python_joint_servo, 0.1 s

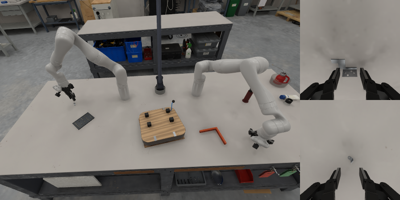R joints -61 39 34 104 -29 46 73, 118 -778 84, 0 0 -100, -58 -81 0, 45. L joints -19 60 -3 66 26 69 49, 556 610 31, -30 30 -91, -71 -71 0, 49. Camera 1043 -77 929, -71 -2 -71, 2 100 -5
right.servo_j([-1.056, 0.672, 0.585, 1.819, -0.498, 0.799, 1.278])
right.gripper.move(0.045)
left.servo_j([-0.336, 1.050, -0.054, 1.153, 0.461, 1.196, 0.858])
left.gripper.move(0.049)

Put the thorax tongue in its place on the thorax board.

left.gripper.move(0.027)
